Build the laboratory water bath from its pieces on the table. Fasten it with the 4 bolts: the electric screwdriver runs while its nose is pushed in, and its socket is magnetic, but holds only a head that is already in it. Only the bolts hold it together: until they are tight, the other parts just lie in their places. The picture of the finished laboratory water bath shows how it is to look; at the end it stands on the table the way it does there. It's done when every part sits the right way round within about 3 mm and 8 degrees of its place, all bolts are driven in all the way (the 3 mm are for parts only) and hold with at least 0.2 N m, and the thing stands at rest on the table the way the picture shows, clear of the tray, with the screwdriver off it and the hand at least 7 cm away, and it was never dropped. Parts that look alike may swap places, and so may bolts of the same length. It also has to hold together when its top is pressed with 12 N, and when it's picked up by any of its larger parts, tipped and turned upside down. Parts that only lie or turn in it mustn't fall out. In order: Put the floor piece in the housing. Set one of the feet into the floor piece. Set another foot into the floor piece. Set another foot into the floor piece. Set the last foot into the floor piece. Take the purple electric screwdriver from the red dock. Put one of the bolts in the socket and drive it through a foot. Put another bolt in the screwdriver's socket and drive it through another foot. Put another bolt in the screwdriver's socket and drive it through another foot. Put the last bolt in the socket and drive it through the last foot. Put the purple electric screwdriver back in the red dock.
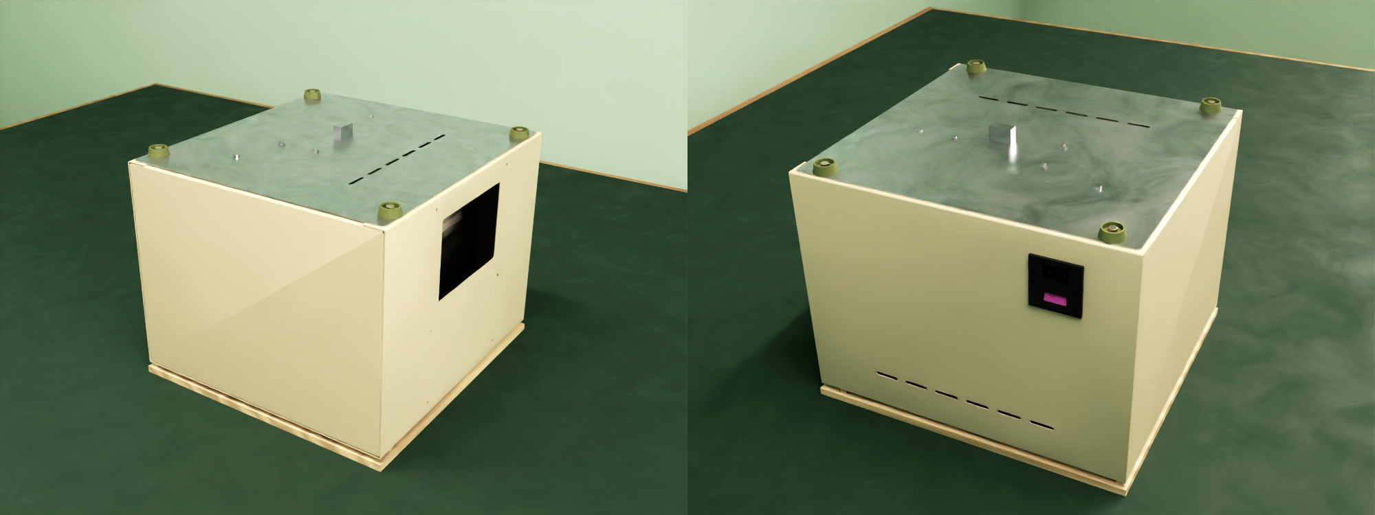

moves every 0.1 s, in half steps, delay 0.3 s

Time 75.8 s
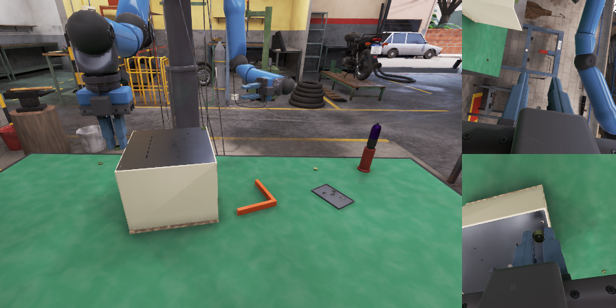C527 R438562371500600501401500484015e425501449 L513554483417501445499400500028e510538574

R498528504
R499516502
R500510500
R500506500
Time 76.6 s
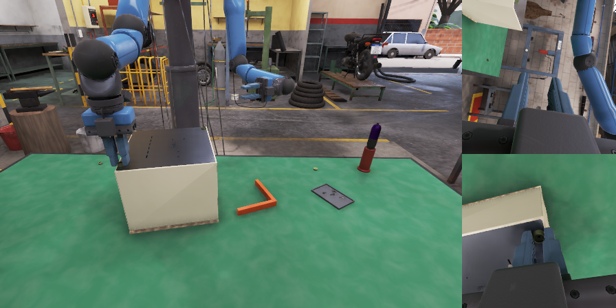C527 R437572372500600501401500484015e425502450 L513554483417501445499400500028e510538574

hold
R500498500500500500515
R500498500500500500511
hold
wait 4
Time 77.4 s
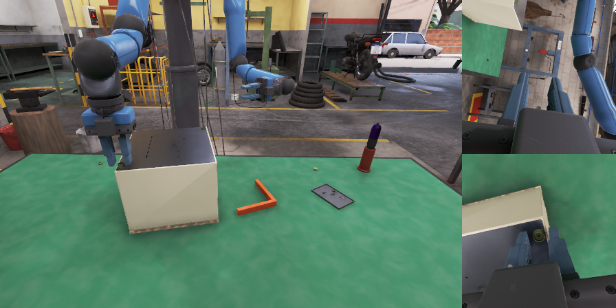C527 R437572372500600501401500484026e425502450 L513554483417501445499400500028e510538574

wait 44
R500494500
R500486500
R494478504
R486468513500502500508
R473470527500504500500
R458480544500506500500
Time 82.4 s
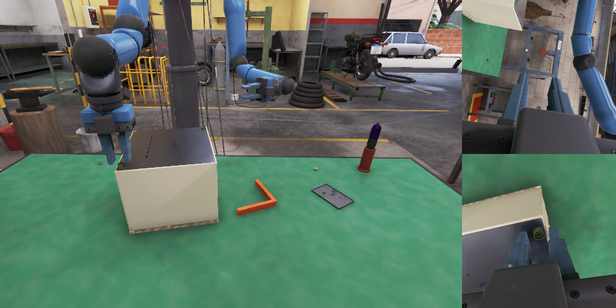C527 R437570372500600500401500484026e425502450 L513554483417501445499400500028e510538574

R444494557500506500500
R433508565500508500500
R432518568502508501500
R436522568502506501500
